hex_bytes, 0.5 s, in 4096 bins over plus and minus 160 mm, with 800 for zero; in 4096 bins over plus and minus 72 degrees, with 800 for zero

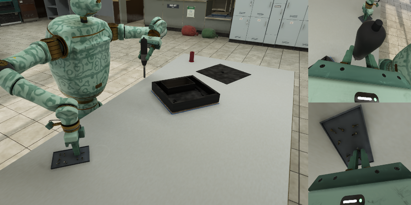R -327 631 680, 0 100 -1, -20 1 98, 10. L -55 354 1092, -38 64 -67, -87 0 49, 35. Base. Camera 1407, 0 50 87, 100 0 0

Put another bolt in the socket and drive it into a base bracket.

7FF7FE805800800800DF1800800800800800800FFF800800800
